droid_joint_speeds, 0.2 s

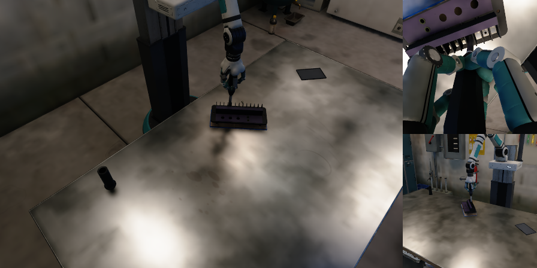R joints 17 42 108 3 29 -163, 544 -137 190, 1 2 -100, -81 59 1, 21, tips 0 -19 143, 10 -14 141, 17 0 139, 9 18 137, -20 16 138. Torso joints 832. Base. Camera 1103 -917 973, -45 46 -76, 73 69 -1

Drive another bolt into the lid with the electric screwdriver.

[0.00, -0.02, 0.04, 0.00, -0.02, 0.00, 0.96, 0.000, 0.000, 0.000, 0.000, 0.000, 0.000, 0.000, 0.000, 0.000, -0.005, -0.001, 0.005, 0.000, 0.000, 0.000, 0.000, 0.000, 0.000, 0.00]
